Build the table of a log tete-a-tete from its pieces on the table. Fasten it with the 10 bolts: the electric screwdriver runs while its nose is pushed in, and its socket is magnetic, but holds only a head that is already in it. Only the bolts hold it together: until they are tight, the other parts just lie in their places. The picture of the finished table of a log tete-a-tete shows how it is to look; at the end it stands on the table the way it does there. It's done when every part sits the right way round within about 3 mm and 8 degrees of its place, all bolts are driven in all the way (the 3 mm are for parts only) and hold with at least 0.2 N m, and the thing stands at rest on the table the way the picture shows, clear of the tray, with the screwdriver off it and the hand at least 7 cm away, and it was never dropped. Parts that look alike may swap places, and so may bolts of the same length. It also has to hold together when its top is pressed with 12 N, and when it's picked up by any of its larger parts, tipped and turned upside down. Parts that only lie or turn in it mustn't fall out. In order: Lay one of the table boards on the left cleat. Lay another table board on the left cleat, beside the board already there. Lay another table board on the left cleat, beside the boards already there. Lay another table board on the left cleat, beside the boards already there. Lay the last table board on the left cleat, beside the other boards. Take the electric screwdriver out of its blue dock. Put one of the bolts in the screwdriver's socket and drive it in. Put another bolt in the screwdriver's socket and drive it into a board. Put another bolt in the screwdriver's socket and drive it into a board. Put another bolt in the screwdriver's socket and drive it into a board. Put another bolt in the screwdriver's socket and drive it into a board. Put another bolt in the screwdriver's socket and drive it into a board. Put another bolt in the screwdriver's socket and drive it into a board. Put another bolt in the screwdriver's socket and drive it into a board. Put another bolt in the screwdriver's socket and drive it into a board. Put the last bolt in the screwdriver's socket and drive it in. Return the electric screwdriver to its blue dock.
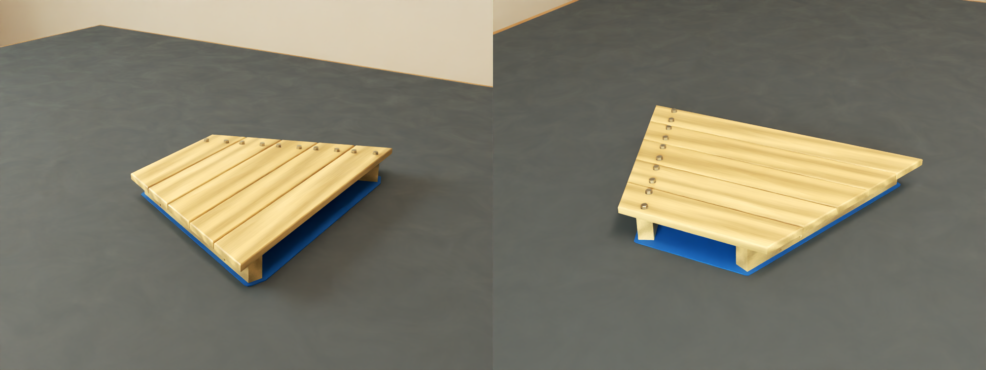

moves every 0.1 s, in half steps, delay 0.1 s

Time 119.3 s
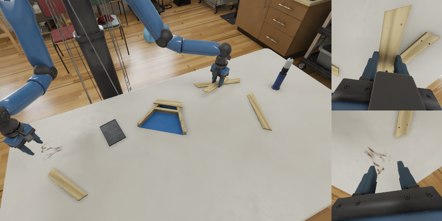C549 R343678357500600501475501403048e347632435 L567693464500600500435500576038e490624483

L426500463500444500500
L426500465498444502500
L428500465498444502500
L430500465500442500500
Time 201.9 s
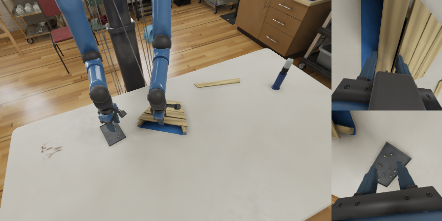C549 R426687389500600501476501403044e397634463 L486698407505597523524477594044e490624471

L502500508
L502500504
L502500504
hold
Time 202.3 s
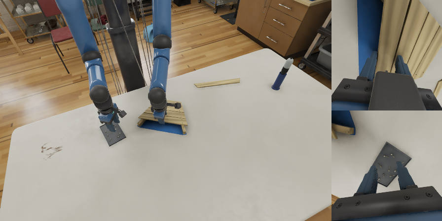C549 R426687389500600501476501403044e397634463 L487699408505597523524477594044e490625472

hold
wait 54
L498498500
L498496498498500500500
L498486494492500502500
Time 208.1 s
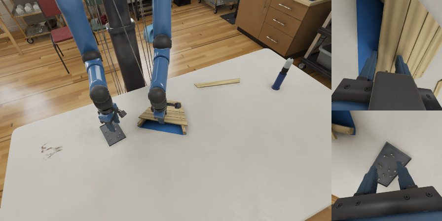C549 R426687389500600501476501403044e397634463 L487698408505597523524477594044e490625473

L498474492486500503500
L500466492480500505500
L504460496476498507518
L520462509478496505500
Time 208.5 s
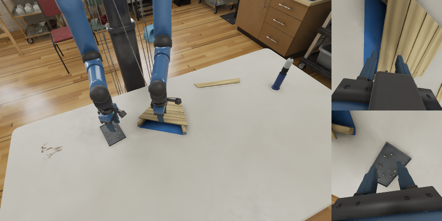C549 R426687389500600501476501403044e397634463 L486692406502599510524490596044e491627478

L539472526484496503500
L556484543490494502500
L567494557496492502500
L571500563500492500500
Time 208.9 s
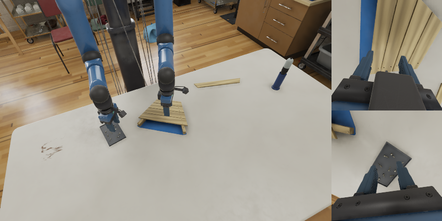C549 R426687389500600501476501403044e397634463 L496687414499600499520501598062e494632492

L571502563500492498500
L573502565500492498500
L577500564502492500500
L579500564502492500500
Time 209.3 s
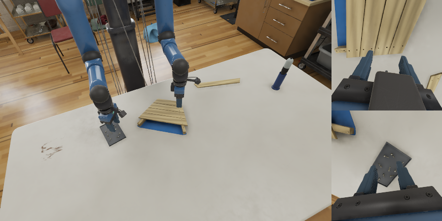C549 R426687389500600501476501403044e397634463 L512687428499600499514501599062e495634505

L579502564502492498500
L577504564502490498500
L575504565500490498500
L575504563500492498500
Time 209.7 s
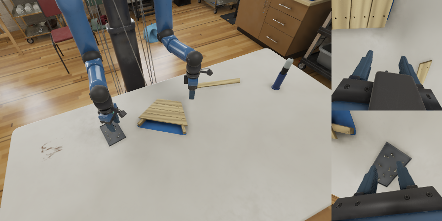C549 R426687389500600501476501403044e397634463 L530688442499600499507501600062e494634513

L575502563502492498500
L575502565502492500500
L575502567502492500500
L575504567502490498500
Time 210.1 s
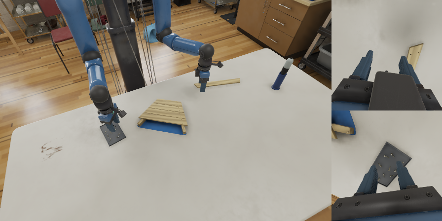C549 R426687389500600501476501403044e397634463 L546688457498600499501501600062e492634515

L573504565502490498500
L575502563502492498500
L577500563502492498500
L571500559502492498500
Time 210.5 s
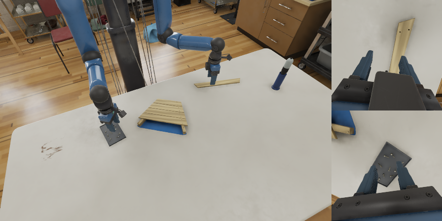C549 R426687389500600501476501403044e397634463 L563689471499600499494501600062e493634513

L560500551502494500500
L546500536500496500500
L529500521500496498500
L514500509
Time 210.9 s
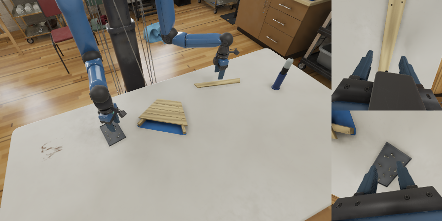C549 R426687389500600501476501403044e397634463 L574689481499600499489501599062e499634511

hold
L500500500
hold
hold
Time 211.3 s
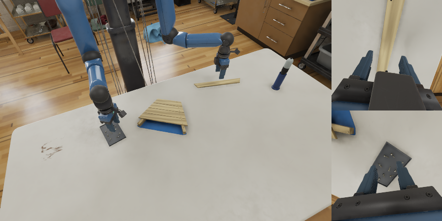C549 R426687389500600501476501403044e397634463 L575689482500600499489501599062e500634510

hold
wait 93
L500504500
L502514500
L502528500
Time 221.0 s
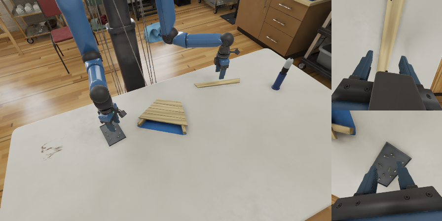C549 R426687389500600501476501403044e397634463 L575690482500600499489501599062e500634510

L502542502
L500550500
L500552500
L500544500
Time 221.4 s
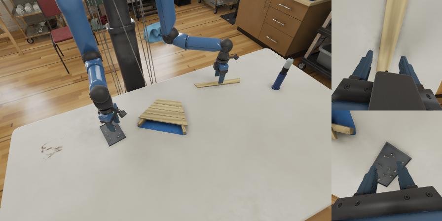C549 R426687389500600501476501403044e397634463 L576700482500600499489500599062e501634510

L498532498
L498520498
L500510500
L500504502
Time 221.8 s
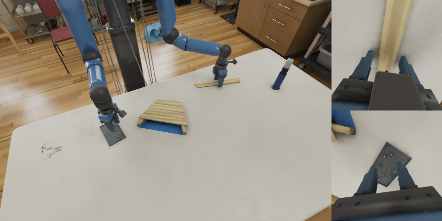C549 R426687389500600501476501403044e397634463 L576706482500600499489501599062e501634510

hold
L500500500500500500460
L500500500500500500460
L500500500500500500460
hold
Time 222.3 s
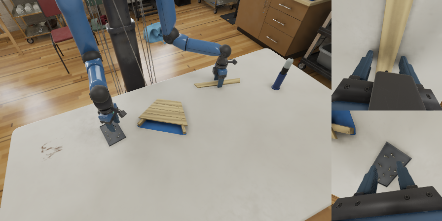C549 R426687389500600501476501403044e397634463 L576707482500600500489500599061e502634510

L500500500500500500460
L500500500500500500460
hold
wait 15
L500492500
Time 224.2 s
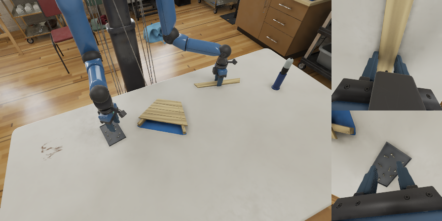C549 R426687389500600501476501403044e397634463 L576707482500600499489501599038e501634510

L500484500
L498468498
L496454496500496500500
L485452487500486502500
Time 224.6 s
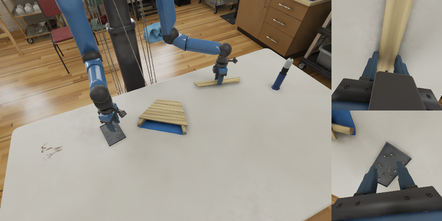C549 R426687389500600501476501403044e397634463 L575703482500600499489501599038e501634510

L471458473500476502500
L456472460500464500500
L444488451500452500500
L435494443500446500500
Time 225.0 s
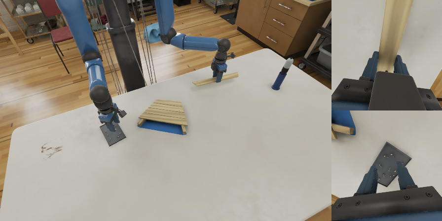C549 R426687389500600501476501403044e397634463 L569694476500600500471500596038e497634511

L433494439500444502500
L435494439498444502500
L435496439498444500500
L435498439498442500500
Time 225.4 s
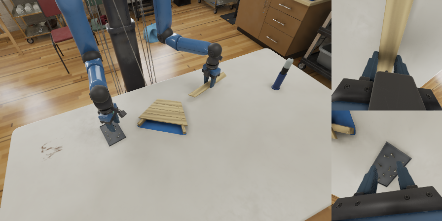C549 R426687389500600501476501403044e397634463 L555693463500600500434500575038e493634513

L435498439498442502500
L435498439500444502500
L437500437500444502500
L439500437498444502500
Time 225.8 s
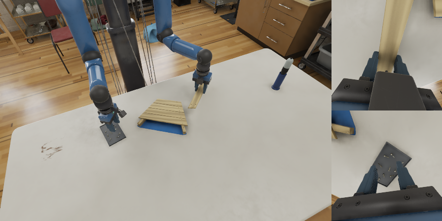C549 R426687389500600501476501403044e397634463 L540692449500600500408500539038e493634513

L439500437498444500500
L437500437498444500500
L435498435498442502500
L435498437500442502500
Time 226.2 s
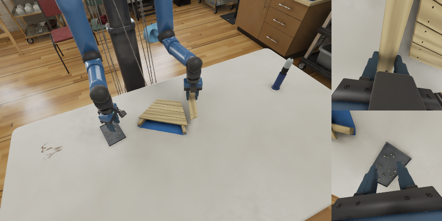C549 R426687389500600501476501403044e397634463 L526692435500600500400500496038e495634509

L433498435500444500500
L433498437498444500500
L433496439498442502500
L433494439498444502500
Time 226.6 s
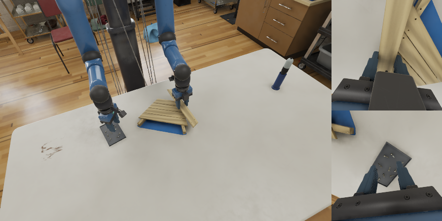C549 R426687389500600501476501403044e397634463 L511692421501600500411501454038e496633499

L433496437500444500500
L433498437500442500500
L435498439498444502500
L441502443498448502500
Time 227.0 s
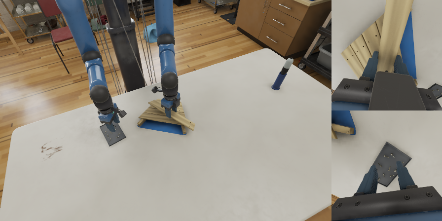C549 R426687389500600501476501403044e397634463 L496691407501600501440501420038e494630487

L448504450500454500500
L460510464500466500500
L475518477498478500500
L487520489498488502500
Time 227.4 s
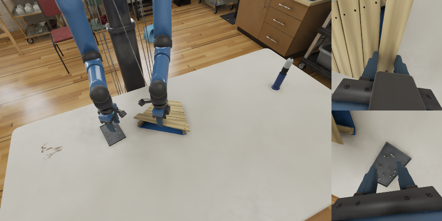C549 R426687389500600501476501403044e397634463 L485693396500600501470501404038e491626475

L496514496
L500508500
hold
hold
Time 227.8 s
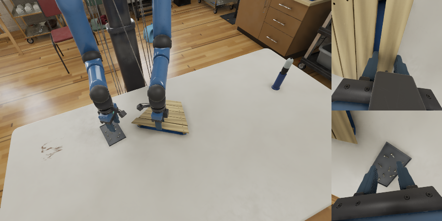C549 R426687389500600501476501403044e397634463 L483696394499600500476500403038e490625473

hold
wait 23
L502502500
L502506500
L502510500
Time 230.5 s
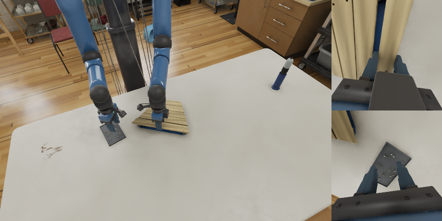C549 R426687389500600501476501403044e397634463 L484697394499600500476500403038e490625473

L502512500
L500510500
L500506500500498500515
L500502500500498500506
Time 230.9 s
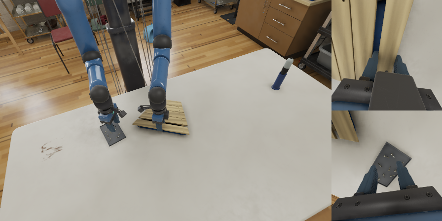C549 R426687389500600501476501403044e397634463 L484699394499600500476500403038e490625473

hold
hold
hold
hold
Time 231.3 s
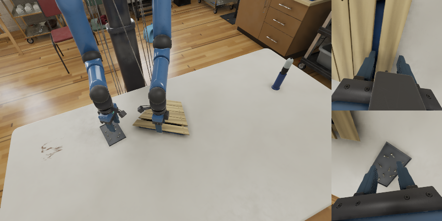C549 R426687389500600501476501403044e397634463 L484700394499600500476500403045e490625472

L500498502502500498500
L500498500508500498500
L498498498516500497500
L500498496524500493500
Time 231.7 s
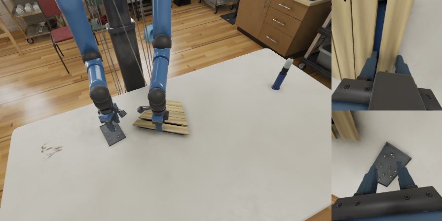C549 R426687389500600501476501403044e397634463 L484699394500600504476504403044e490624471

L500496498528502493500
L500494502522500495500
L502496508514500495500
L503498512
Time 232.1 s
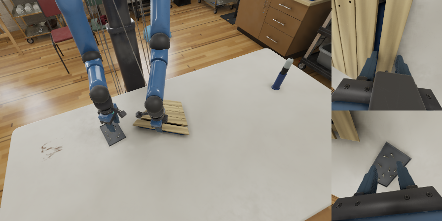C549 R426687389500600501476501403044e397634463 L484699394505597522477523405044e488615458

L503498514502500500500
L505500514
L504500508
L502500506
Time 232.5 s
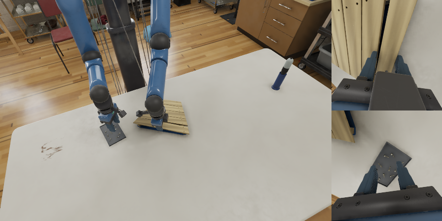C549 R426687389500600501476501403044e397634463 L485699397506597524477524406044e488616458

L500500506
L500500506
hold
hold
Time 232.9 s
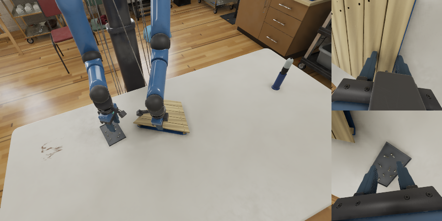C549 R426687389500600501476501403044e397634463 L485699398506597524477524406044e488617460

hold
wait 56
L502494496496500500500
L500486492492500502500
L498476492486500505500
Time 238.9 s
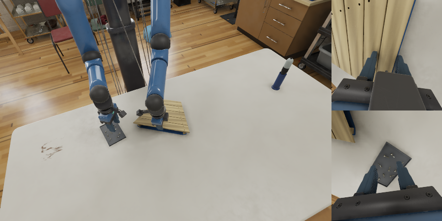C549 R426687389500600501476501403044e397634463 L485698397506597522477523406044e489618461

L498468490480500505500
L498464492480500505500
L498464494480500505500
L498470494484500505500
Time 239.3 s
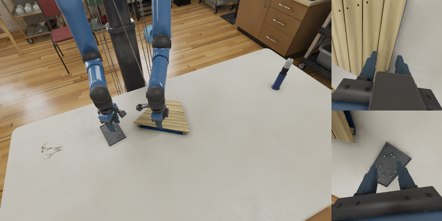C549 R426687389500600501476501403044e397634463 L484692395502600510476510403044e490623469

L500482496490500502500
L500490496494500500500
hold
hold
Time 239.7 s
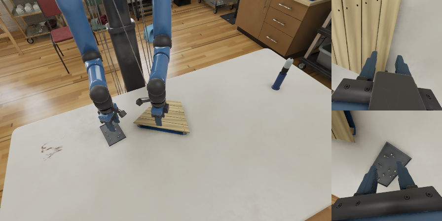C549 R426687389500600501476501403044e397634463 L484687394500600500476500403044e490625474

hold
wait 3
R500498500 L500498500
R500488500e500488500 L500488500e500488502
R500470500e500470500 L500472500e500472502
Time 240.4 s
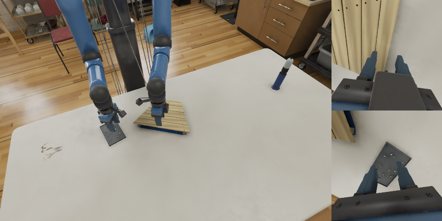C549 R426687389500600501476501403044e397634463 L484686394500600500476500403044e490625474

R500456500e500456500 L500458500e500456502
R500450502e500448500 L500448502e500448502
R500448502e500442500 L500446502e500444502
R500450500e500442500 L500450500e500444502
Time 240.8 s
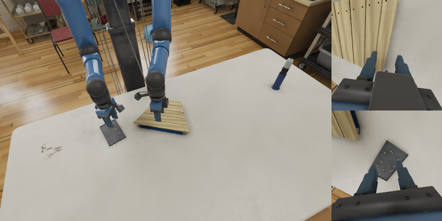C549 R426677389500600501476501403044e397626463 L484676394500600500476500403044e490617474

R500458500e500448500 L500460500e500448502
R500472500e500460502 L500474500e500460502
hold
L500498500
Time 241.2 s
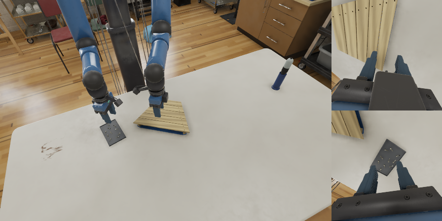C549 R426669389500600501476501403044e397616463 L484669394500600500476500403044e490608474

hold
hold
hold
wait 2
B500502500
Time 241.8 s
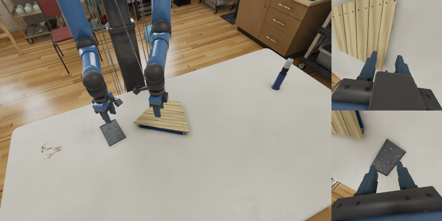C549 R426669389500600501476501403044e397616463 L484669394500600500476500403044e490607474

B500510500
L500498502 B500522500
B500535500
B500544500
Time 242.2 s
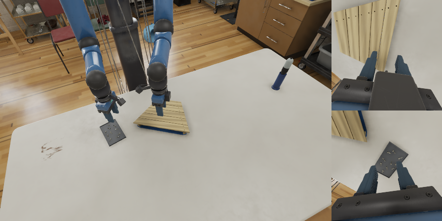C549 R431669391501600501476502403044e402616464 L489669396501600501476501403044e495607476

B501550500
B501552500
B500550500
B500544500
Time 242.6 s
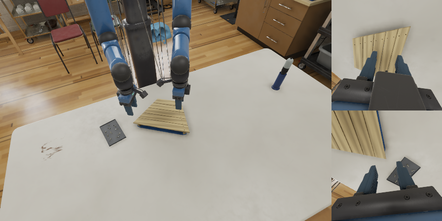C549 R454669400499600501476501403044e422616472 L512669405500600500476500403044e515607484

L494500498500500500500 B500536500
L494500498 B500525500
B500512500
hold
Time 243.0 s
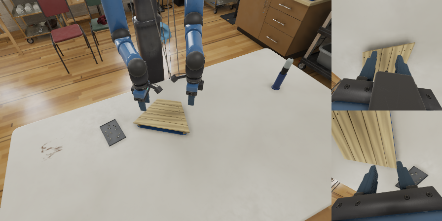C549 R467669405499600501476501403044e437616479 L525669411499600500476500403044e530607490

L492498496
hold
hold
hold
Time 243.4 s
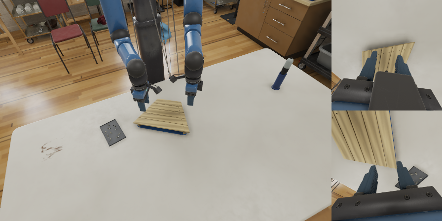C549 R465669405500600501476501403044e437616479 L523669410500600500476500403044e530607490

hold
hold
hold
hold
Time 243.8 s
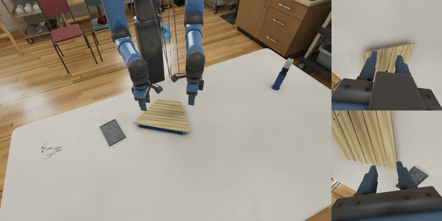C549 R467669405500600501476501403044e438616479 L525669411500600500476500403044e531607490

hold
hold
hold
hold
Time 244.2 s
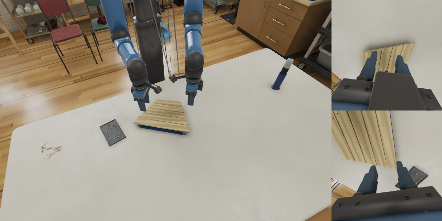C549 R466669405500600501476501403044e437616479 L524669410500600500476500403044e531607490

hold
hold
L504498502500500500526
L514496505
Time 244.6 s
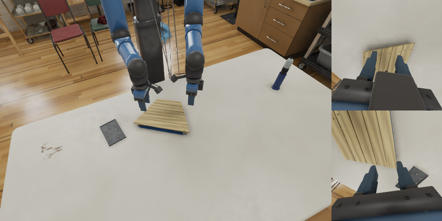C549 R466669405500600501476501403044e438616479 L524669410500600500476500403044e531607490

L531490513500502500500
L549484520
L567480527500502500500
L579476530500504500500
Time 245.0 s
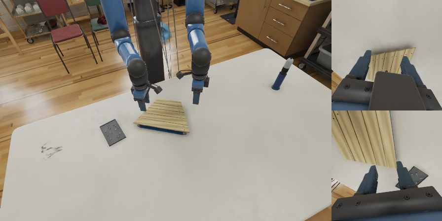C549 R466669405500600501476501403044e437616479 L533666414500600500475500403070e533609493

L586472534500504500500
L586472534500504500500
L586474534502504498500
L586474534502504498500
